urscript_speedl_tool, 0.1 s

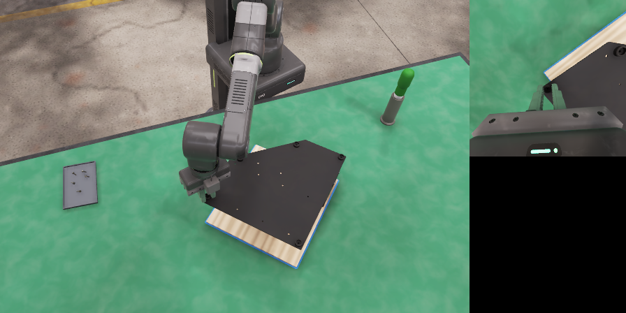R -71 917 536, 0 100 1, 87 0 49, 16. Camera 1057, 0 81 58, 100 0 0

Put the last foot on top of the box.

speedl(in_tool([0.000, 0.000, 0.000, 0.00, 0.00, 0.00]), a=5)
rq_move(182)
